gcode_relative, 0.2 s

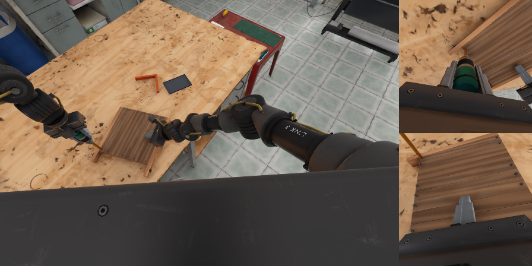R 475 218 47, 25 74 -63, 95 -32 0, 0. L 420 434 181, -1 0 -100, 34 -94 0, 35. Base. Camera 109 -5 792, 44 -3 -90, -6 -100 0

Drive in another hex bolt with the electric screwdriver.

T2 G91 G1 X-0.7 Y-0.1 Z-1.3 A0.0 B0.0 C0.0 S19.9
